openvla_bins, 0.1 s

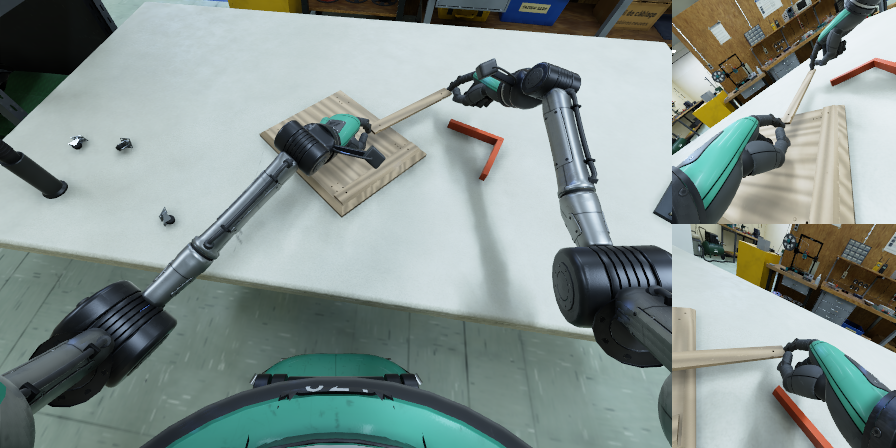R 284 -266 672, -30 31 90, 7 -93 35, 0, tips 32 78 94, 29 109 121, 5 41 64, -10 38 58, -22 37 55. L 39 -150 612, 22 27 94, -29 93 -20, 0, tips 32 -78 94, 29 -109 121, 5 -40 64, -10 -37 59, -22 -38 54. Base. Head 0 52. Camera 503, 0 -50 -87

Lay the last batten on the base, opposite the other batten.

128 128 128 128 128 128 0 128 128 128 128 128 128 128 128 128 128 128 128 128 128 128 128 128 128 128 128 128 0 128 128 128 128 128 128 128 128 128 128 128 128 128 128 128 133 150 130 128 128
